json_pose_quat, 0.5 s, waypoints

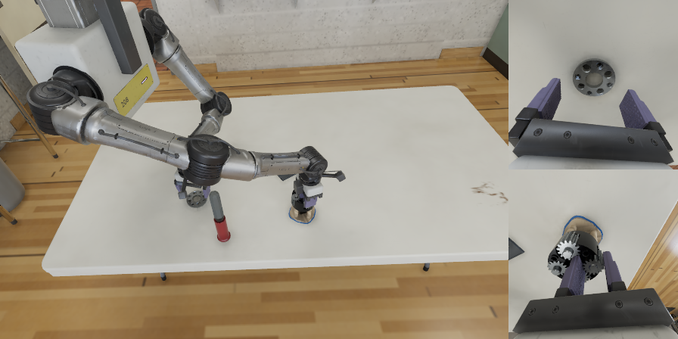R 645 -61 116, 0 0 -100, 50 -86 0, 32. L 222 -54 61, -1 0 -100, -100 2 1, 94. Base. Camera 669 -725 940, -20 67 -72, 97 23 -6
{"right": {"position": [0.645, -0.061, 0.116], "rotation": [0.002, -0.965, -0.261, 0.000], "gripper": 0.032}, "left": {"position": [0.222, -0.054, 0.061], "rotation": [0.002, 0.700, -0.714, -0.002], "gripper": 0.094}, "base": [0.000, 0.000, 0.000]}

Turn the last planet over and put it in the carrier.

{"right": {"position": [0.645, -0.062, 0.116], "rotation": [0.001, -0.965, -0.261, 0.000], "gripper": 0.047}, "left": {"position": [0.221, -0.055, 0.061]}}
